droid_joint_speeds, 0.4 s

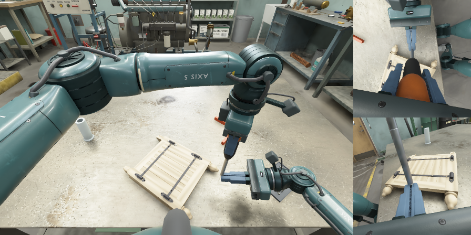R joints -3 41 -14 99 -65 63 -88, 382 -155 97, 17 95 -24, 98 -18 0, 1. L joints 95 -10 -88 78 -85 92 -29, 385 -142 261, 0 -1 -100, -89 45 0, 37. Torso joints 411. Base. Head 0 41. Camera 114 0 587, 75 0 -66, 0 -100 0

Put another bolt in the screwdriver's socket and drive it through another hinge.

[0.00, -0.01, 0.00, -0.01, 0.01, 0.01, -0.01, 1.00, 0.03, 0.01, -0.04, 0.02, 0.03, -0.03, 1.43, 0.75, 0.000, 0.000, 0.000, 0.000, 0.00, 0.00]
